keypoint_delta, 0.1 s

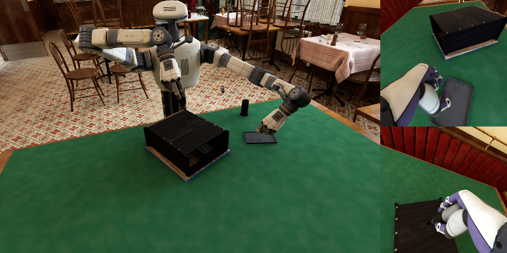R -50 378 812, 23 97 8, 7 7 -100, 25, tips 15 24 124, 23 62 126, 6 65 125, -11 44 56, -22 41 51. L 313 609 874, -22 88 41, 75 -11 65, 5, tips 18 -33 106, 18 -62 108, 6 -44 74, -10 -40 66, -21 -39 60. Base. Camera 1441, -2 55 83, 100 4 0

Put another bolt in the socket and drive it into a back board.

R465498495485504484482501513t502525493i498490497m500486495r500500500l501500500 L491504508525511484514510484t500500500i500501500m500500500r500500499l500500499 B500500500
